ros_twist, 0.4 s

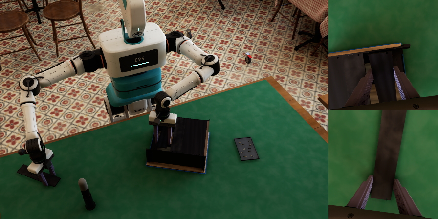R 399 -584 773, 0 0 -100, -73 68 0, 52. L 469 0 884, 11 -6 -99, -51 -86 -1, 52. Base. Camera 1451 -347 2160, -66 24 -71, 36 93 -2

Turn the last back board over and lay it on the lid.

right_twist: {linear: {x: 0.000, y: 0.000, z: 0.000}, angular: {x: 0.00, y: 0.00, z: 0.00}}
right_gripper: {position: 0.042}
left_twist: {linear: {x: 0.014, y: -0.015, z: 0.032}, angular: {x: 0.14, y: 0.23, z: 0.00}}
left_gripper: {position: 0.042}
cmd_vel: {linear: {x: 0.000, y: 0.000}, angular: {z: 0.000}}
